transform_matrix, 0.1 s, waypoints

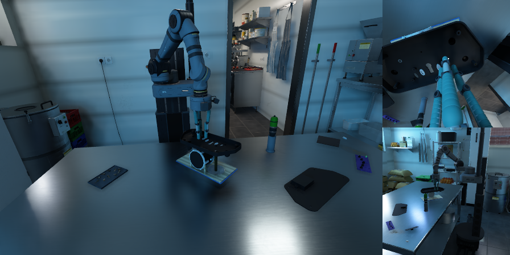R 464 172 136, -1 0 -100, -35 -94 0, 27. Base. Camera 1293 96 512, -93 3 -37, 5 100 -5
matrix: 0.938 -0.347 -0.007 0.464 -0.347 -0.938 -0.002 0.172 -0.006 0.004 -1.000 0.136; gripper: 0.027
base: 0.000 0.000 0.000

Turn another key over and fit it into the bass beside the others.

matrix: 0.937 -0.348 -0.009 0.464 -0.348 -0.937 -0.003 0.171 -0.007 0.006 -1.000 0.138; gripper: 0.026
base: 0.000 0.001 0.000
